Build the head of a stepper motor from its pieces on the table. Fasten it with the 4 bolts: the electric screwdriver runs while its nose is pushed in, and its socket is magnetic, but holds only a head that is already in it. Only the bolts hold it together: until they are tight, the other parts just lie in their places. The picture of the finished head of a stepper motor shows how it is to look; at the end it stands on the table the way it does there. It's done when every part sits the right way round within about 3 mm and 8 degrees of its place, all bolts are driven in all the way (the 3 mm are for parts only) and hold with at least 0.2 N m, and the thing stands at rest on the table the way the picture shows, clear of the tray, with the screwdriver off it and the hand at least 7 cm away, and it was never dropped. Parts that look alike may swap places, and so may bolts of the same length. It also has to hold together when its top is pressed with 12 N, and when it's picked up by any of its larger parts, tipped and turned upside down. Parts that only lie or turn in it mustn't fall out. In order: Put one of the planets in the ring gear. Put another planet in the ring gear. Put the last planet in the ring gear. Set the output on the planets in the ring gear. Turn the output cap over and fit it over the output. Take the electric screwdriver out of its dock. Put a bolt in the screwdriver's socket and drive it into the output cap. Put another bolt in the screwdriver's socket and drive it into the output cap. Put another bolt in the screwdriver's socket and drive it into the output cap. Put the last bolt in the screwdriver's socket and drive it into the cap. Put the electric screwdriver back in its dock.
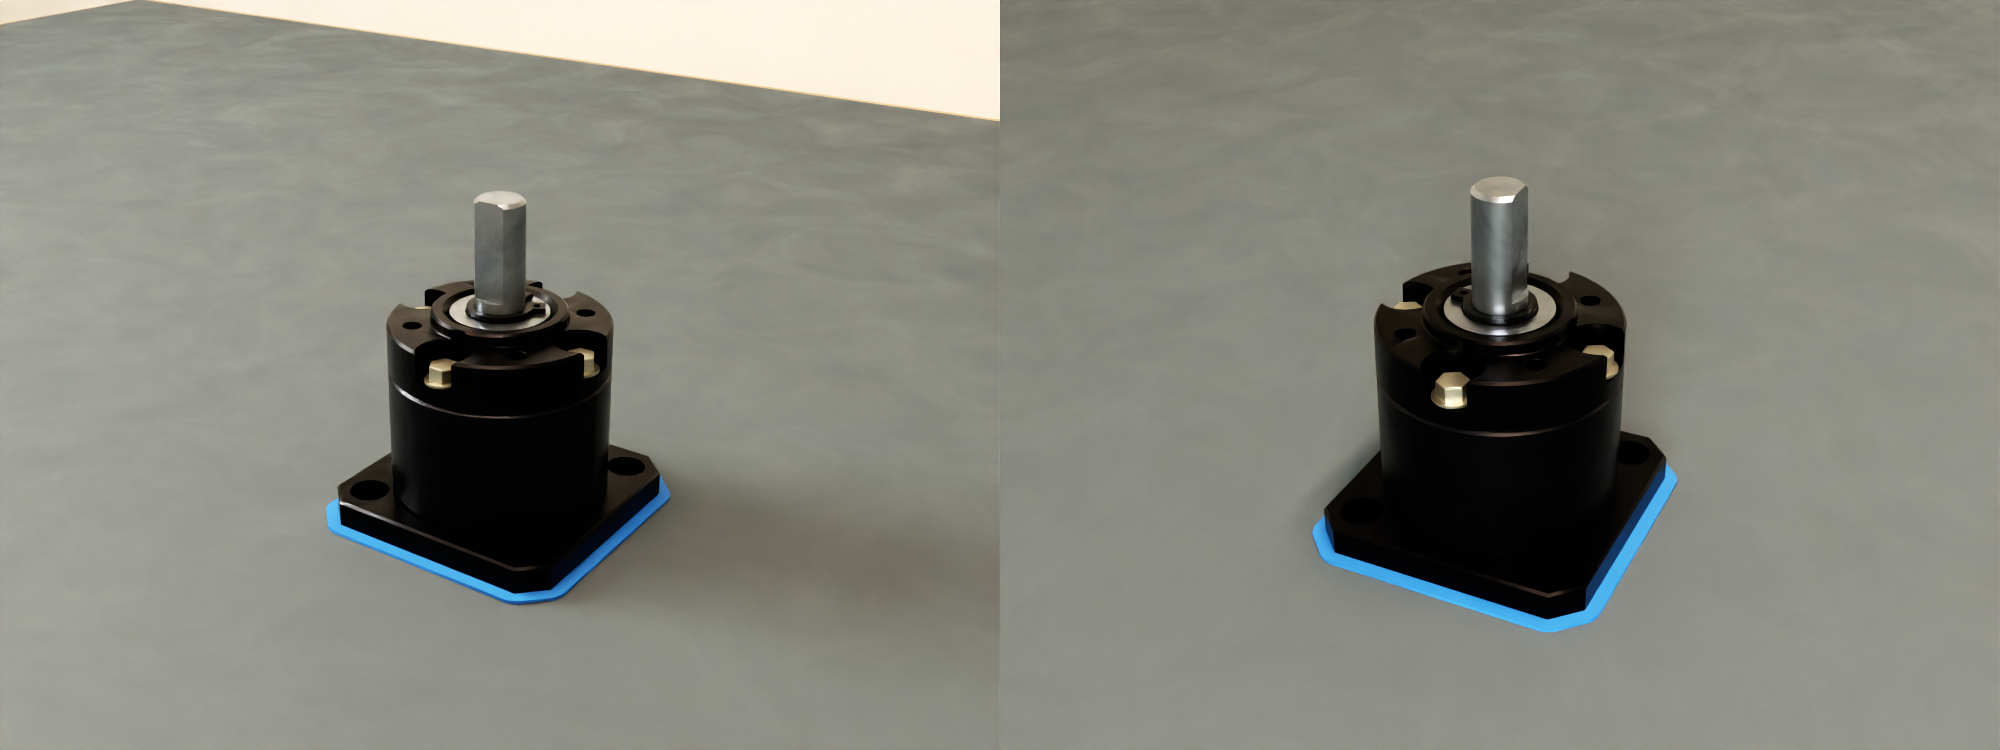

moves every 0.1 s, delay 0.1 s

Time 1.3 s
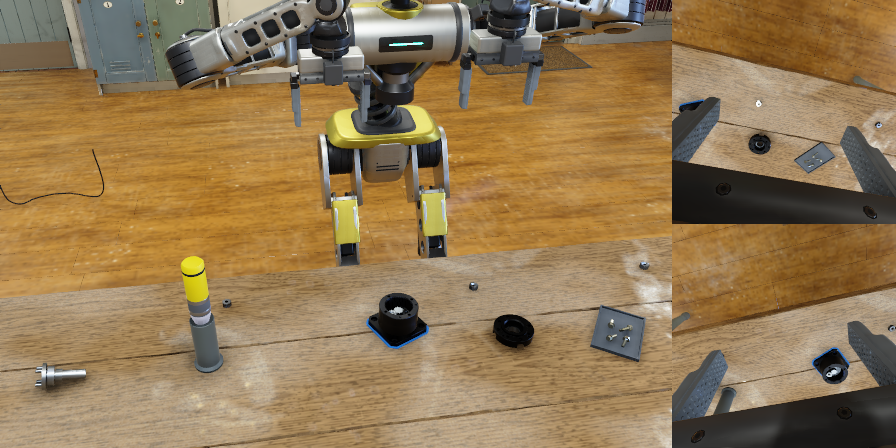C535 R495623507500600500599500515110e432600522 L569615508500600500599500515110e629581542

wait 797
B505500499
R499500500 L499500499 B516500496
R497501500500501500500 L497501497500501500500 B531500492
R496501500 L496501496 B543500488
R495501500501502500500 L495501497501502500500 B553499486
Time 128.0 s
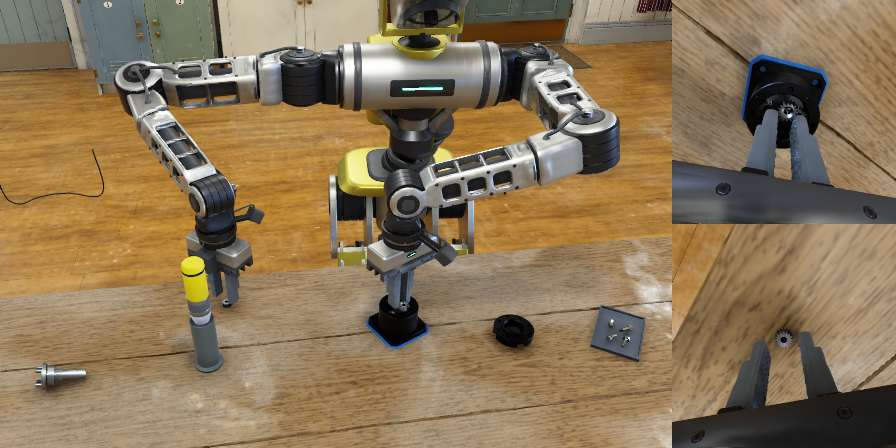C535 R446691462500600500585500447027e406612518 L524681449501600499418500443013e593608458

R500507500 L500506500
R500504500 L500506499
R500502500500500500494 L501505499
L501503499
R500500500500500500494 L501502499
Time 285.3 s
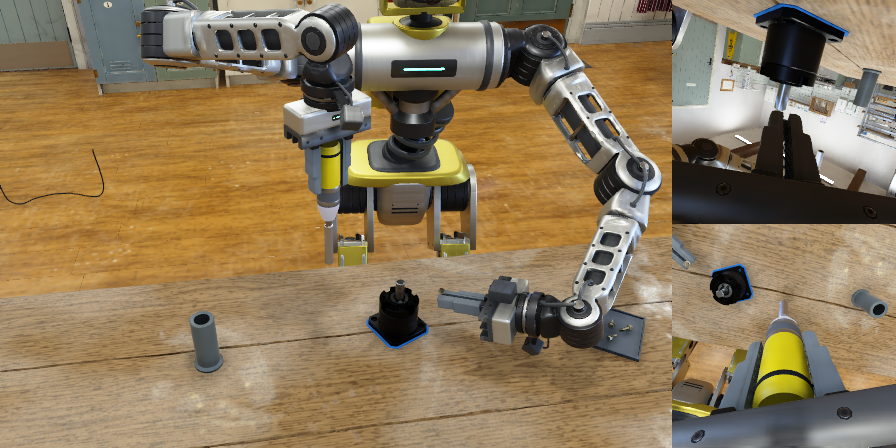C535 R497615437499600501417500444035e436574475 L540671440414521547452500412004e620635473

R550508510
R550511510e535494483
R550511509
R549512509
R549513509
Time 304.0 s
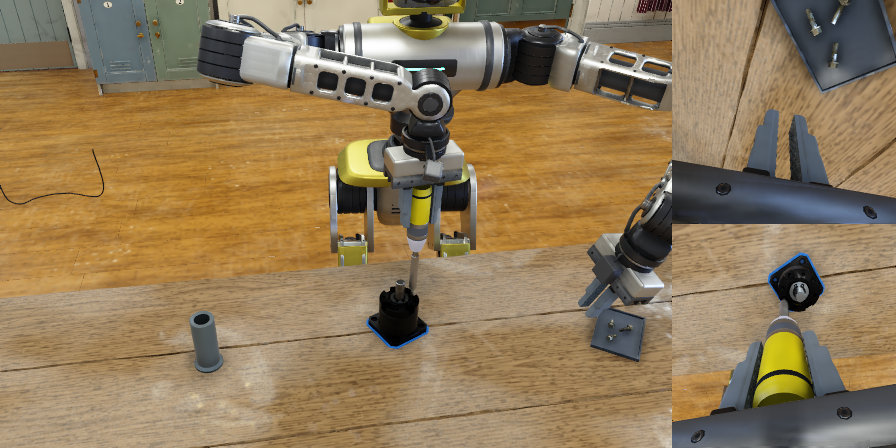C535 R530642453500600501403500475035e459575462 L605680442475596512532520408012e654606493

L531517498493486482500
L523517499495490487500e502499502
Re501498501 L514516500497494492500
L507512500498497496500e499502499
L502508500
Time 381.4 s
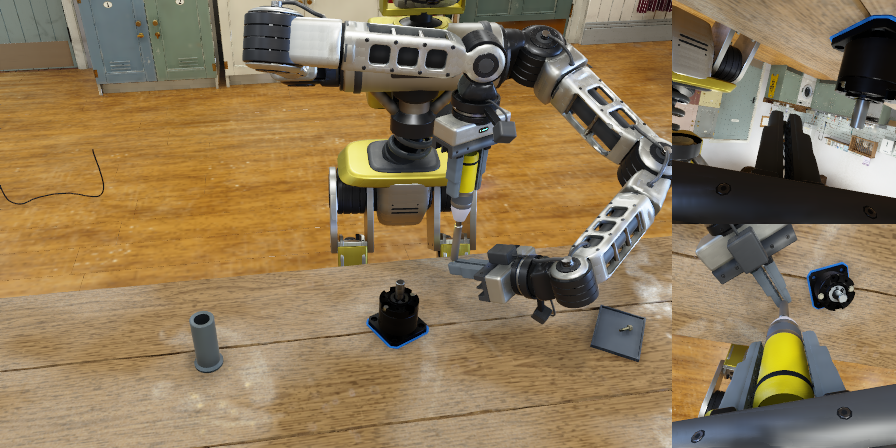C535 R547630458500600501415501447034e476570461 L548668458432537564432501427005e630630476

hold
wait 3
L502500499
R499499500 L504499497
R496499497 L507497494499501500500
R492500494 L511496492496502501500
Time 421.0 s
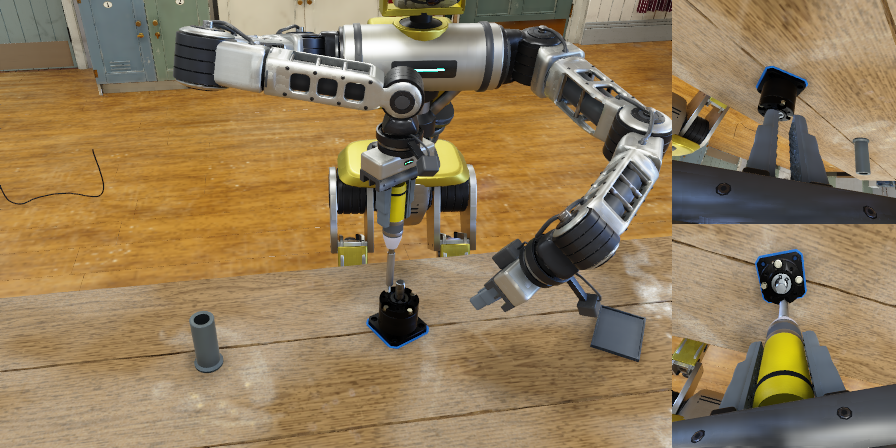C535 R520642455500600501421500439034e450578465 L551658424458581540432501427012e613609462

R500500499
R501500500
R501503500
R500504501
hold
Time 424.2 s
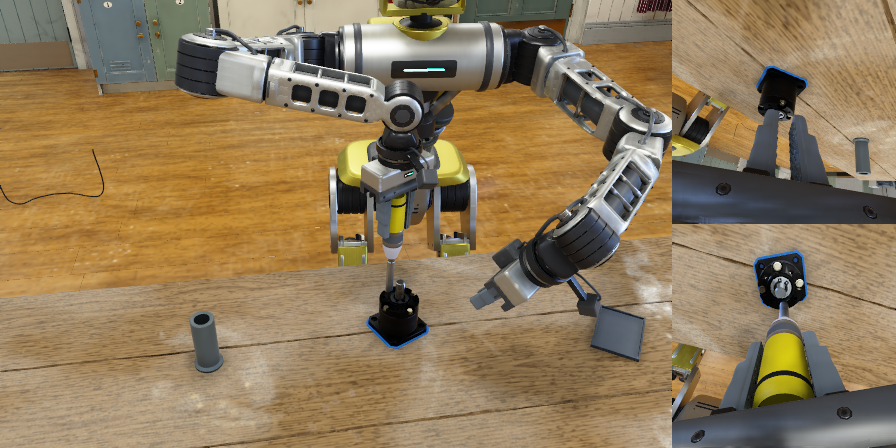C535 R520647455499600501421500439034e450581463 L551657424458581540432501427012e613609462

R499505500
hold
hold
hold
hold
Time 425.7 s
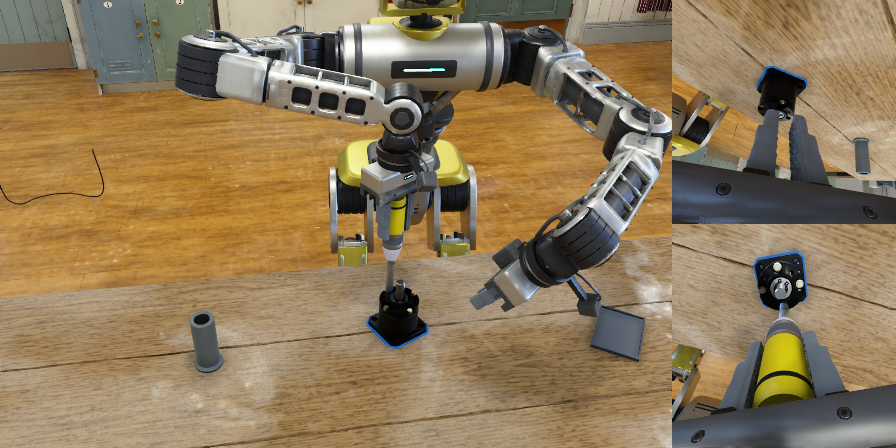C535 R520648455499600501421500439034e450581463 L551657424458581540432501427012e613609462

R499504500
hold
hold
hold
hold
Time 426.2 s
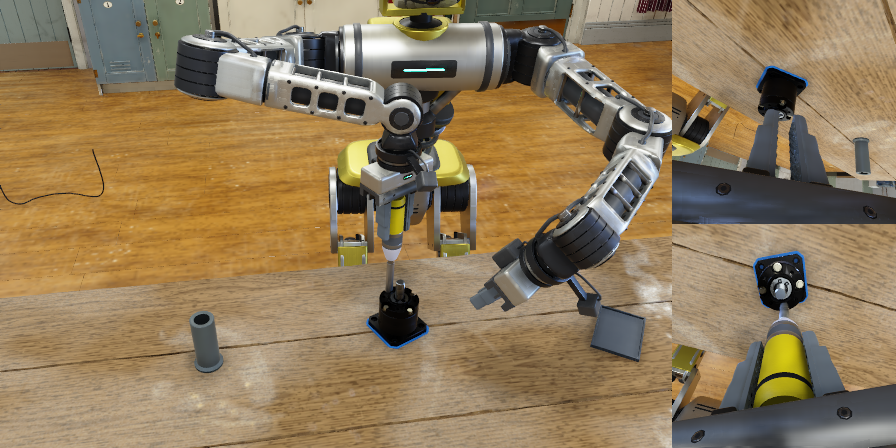C535 R520648455500600501421500439034e450581463 L551657424458581540432501427012e613609462

hold
hold
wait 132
R500502500
R500500500
R499496500
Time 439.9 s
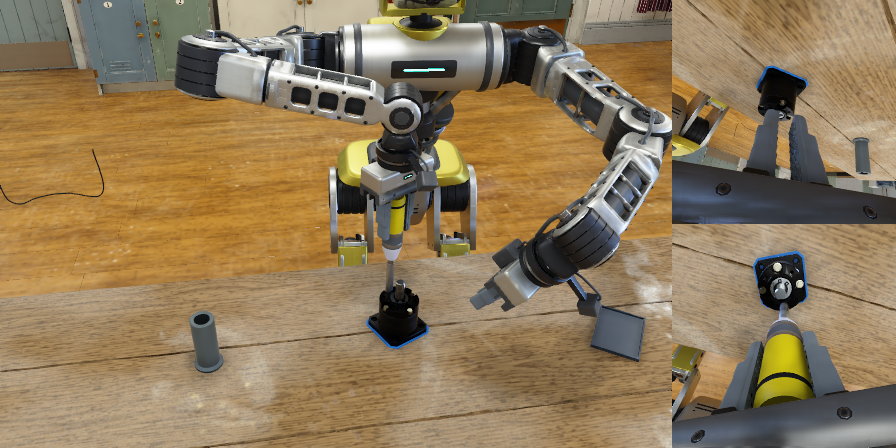C535 R520648455500600501421500439034e450581463 L551657424458581540432501427012e613609462

R499491500
R494482499
R489474497
R481472494
R472472491
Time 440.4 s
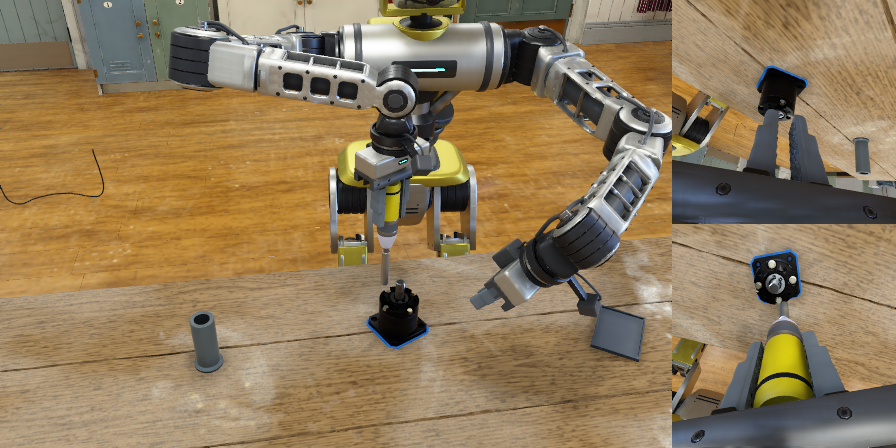C535 R517640454500600501421500439034e448579465 L551657424458581540432501427012e613609462

R463477487e471496521
R456484484
R452490483
R451494482
R450498482
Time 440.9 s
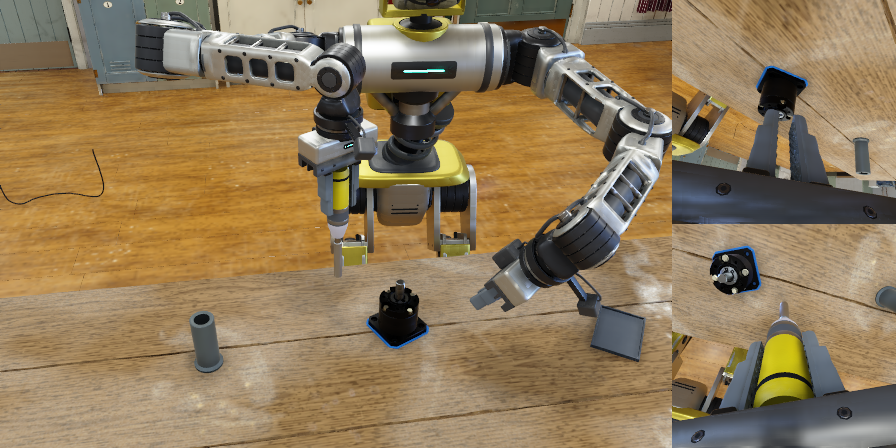C535 R495631446500600501421501439034e432578476 L551657424458581540432501427012e613609462

R449500482e476509522
R449500482
R449499482
R449499483
R450498483
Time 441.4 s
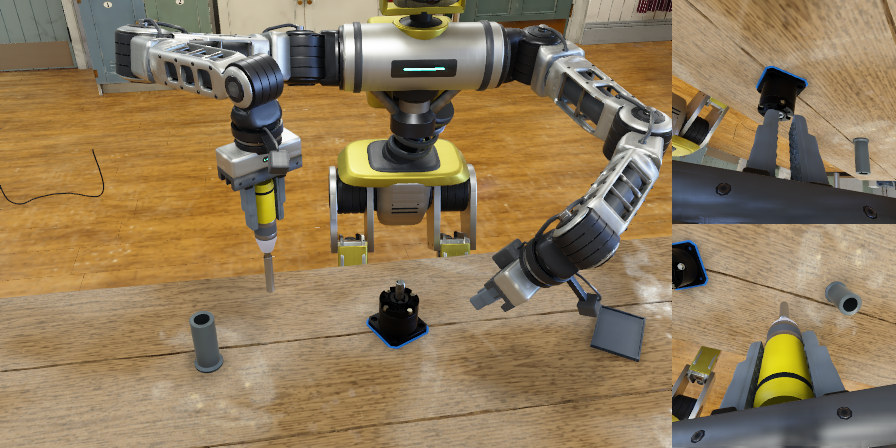C535 R468631436500600501421501439034e421584487 L551658424458581540432501427012e613609462

R454499484
R459502485
R468504488
R477504491
R487504494e499499502
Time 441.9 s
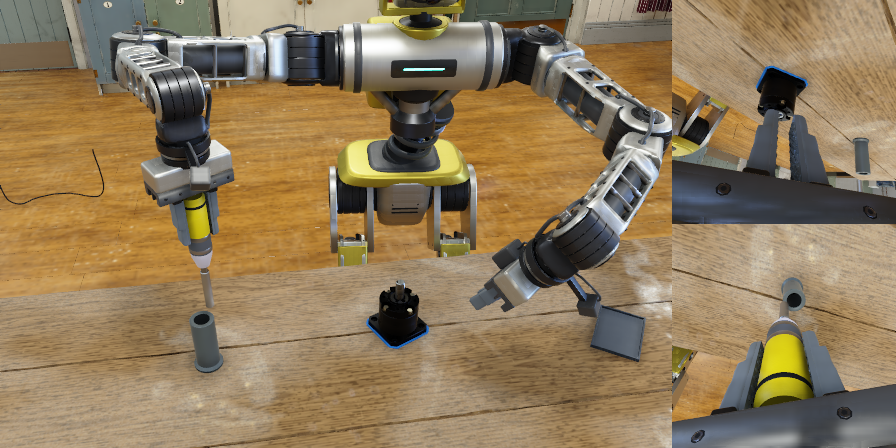C535 R446632428500600501421501439034e416588492 L551658424458581540432501427012e613609462

R495504497
R499502499
hold
hold
hold
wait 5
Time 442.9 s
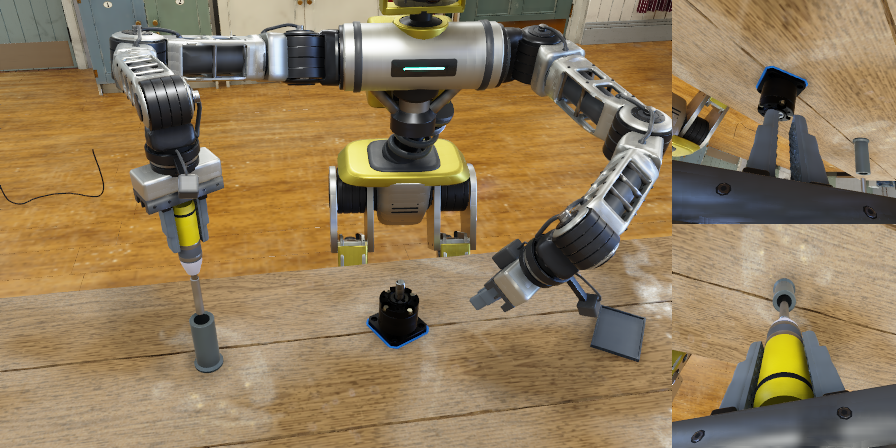C535 R444634427500600501421500439034e416588492 L551658424458581540432501427012e613609462

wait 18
R500500500
R500505500
R500513500
R500523500500499500500
R500531500
R500534500
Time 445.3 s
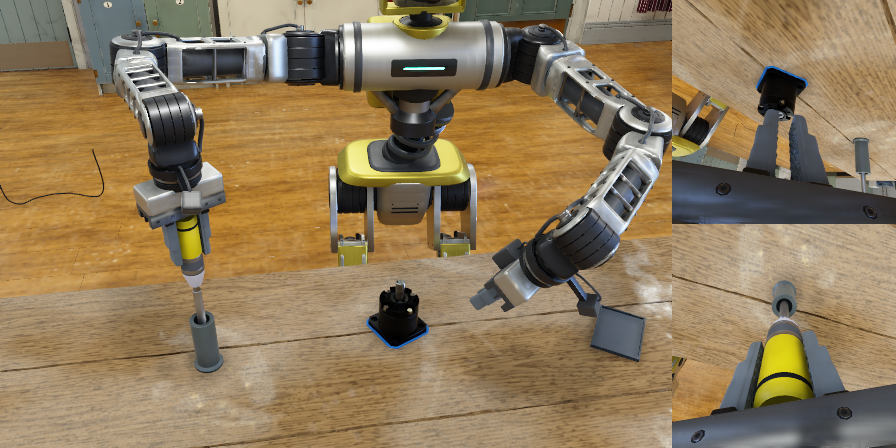C535 R444641427500600501421500438034e416590492 L551658424458581540432501427012e613609462

R500533501
R500528501
R500523500
R501516499
R500511500
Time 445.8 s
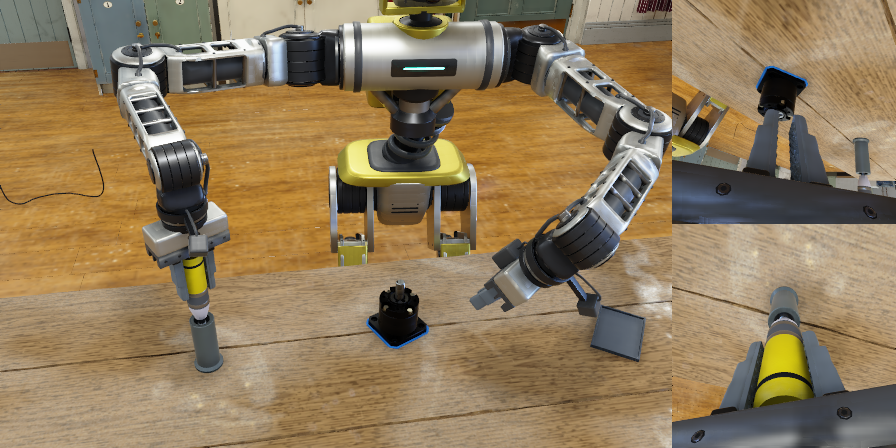C535 R443657427500600501421500439034e415595492 L551658424458581540432501427012e613609462

R500506500
R500503501
hold
hold
R500499500
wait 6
R500500500500500500522
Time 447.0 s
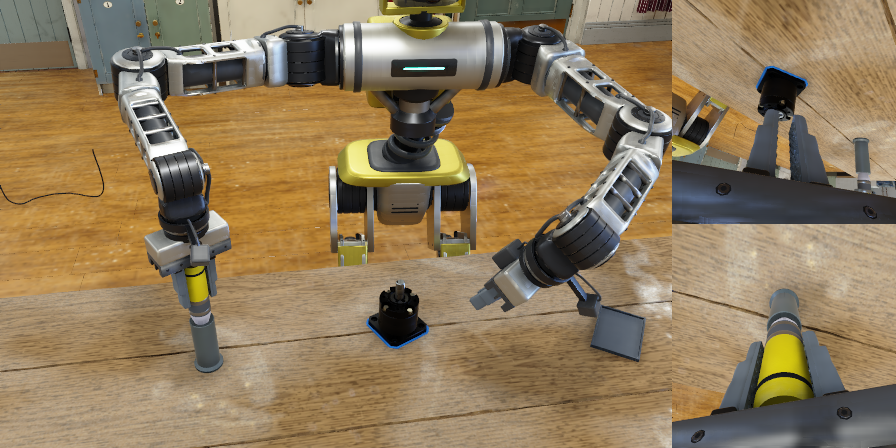C535 R444660427500600501421500439034e415596492 L551658424458581540432501427012e613609462

hold
hold
hold
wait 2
R500498500
R500494500
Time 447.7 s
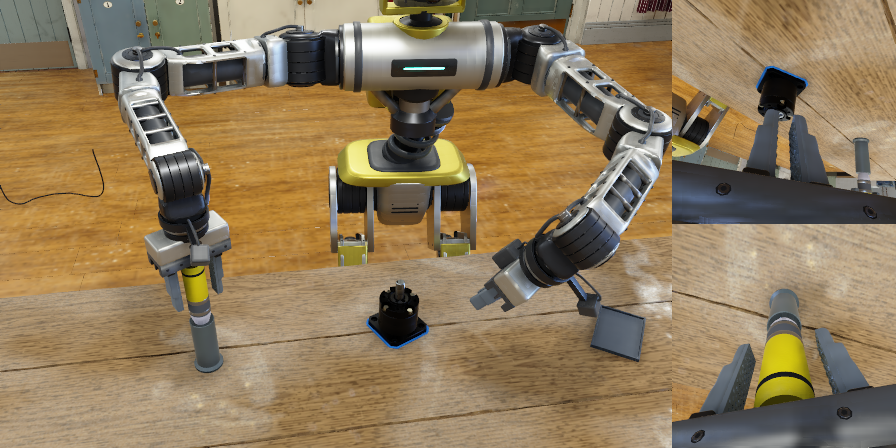C535 R444660427500600501421500439056e415596492 L551658424458581540432501427012e613609462

R500486500
R500477500e500491502
R499470500
R500466500
R500465499
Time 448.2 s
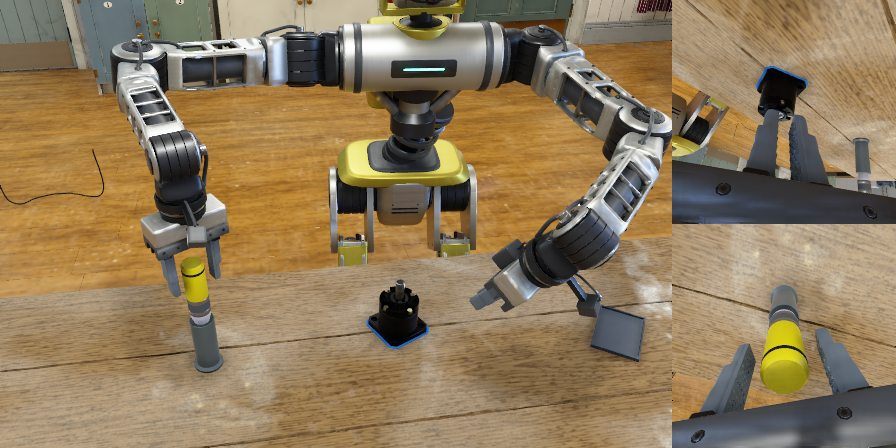C535 R443651427500600501421500438056e415593493 L551658424458581540432501427012e613609462

R500467500
R500472500
R500480500
R500488500
R500495500
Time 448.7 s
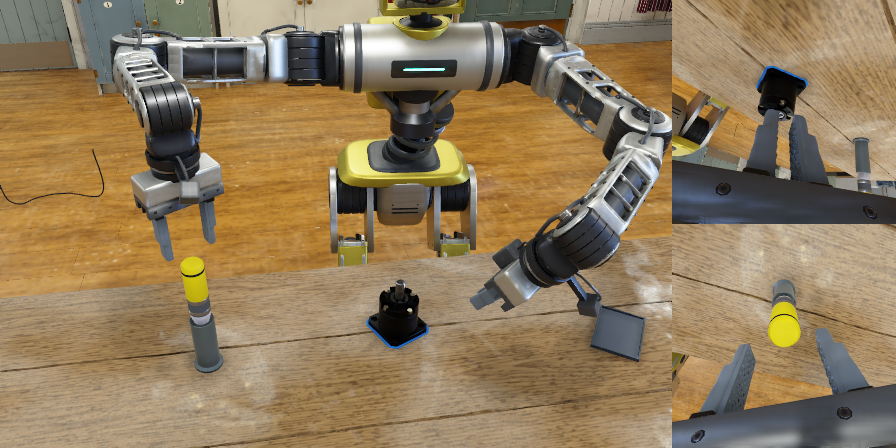C535 R443635427500600501421500438056e416589492 L551657424458581540432501427012e613609462

hold
hold
R500500500
hold
hold
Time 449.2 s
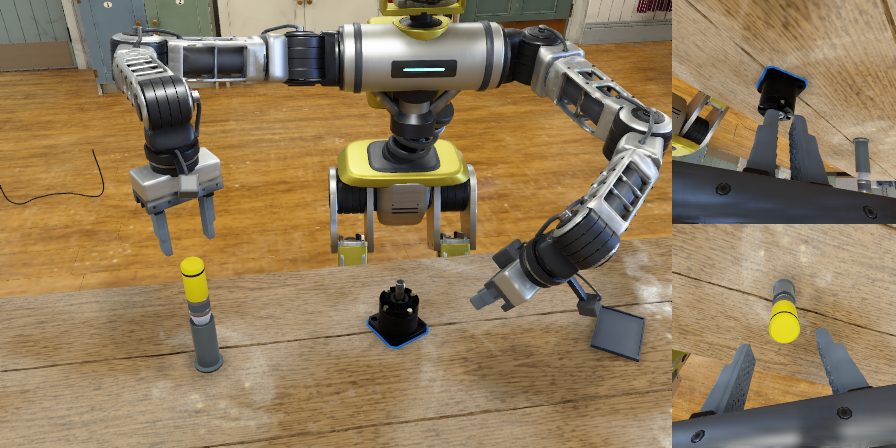C535 R443634427500600501421500438056e416589492 L551658424458581540432501427012e613609462

hold
hold
hold
hold
hold
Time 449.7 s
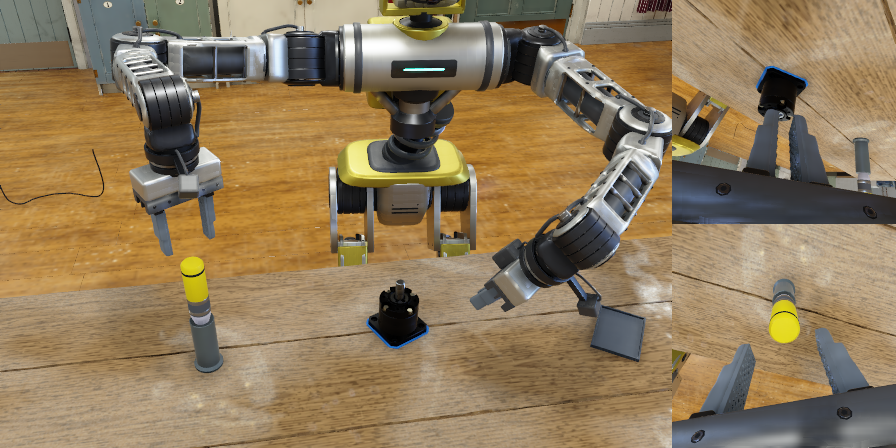C535 R443634427500600501421500438056e416588492 L551658424458581540432501427012e613609462

done
